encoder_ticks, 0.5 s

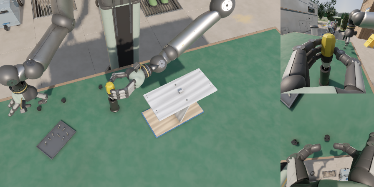R joints -4 10 32 98 45 -102 14, 335 -541 810, 0 -4 -100, 0 -100 4, 30, tips 0 -25 129, 23 103 129, 0 23 131, -23 103 129. L joints 44 22 -104 86 25 14 139, 441 -193 936, 25 -97 -1, -97 -25 1, 27, tips 0 24 145, 23 -21 147, 0 -21 146, -23 -21 146. Torso joints 835. Base. Camera 863 -233 1634, -46 18 -87, 33 94 2
2005,2158,2413,3158,2562,890,2203,30,0,-25,129,23,103,129,0,23,131,-23,103,129,2549,2294,860,3031,2333,2209,3628,27,0,24,145,23,-21,147,0,-21,146,-23,-21,146,835,0,0,2048

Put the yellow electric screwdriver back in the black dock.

2005,2158,2413,3159,2562,890,2203,29,0,-25,129,23,102,129,0,23,131,-23,102,129,2524,2276,865,2979,2338,2240,3624,12,0,0,135,23,-7,143,0,-8,142,-23,-8,142,835,0,0,2048
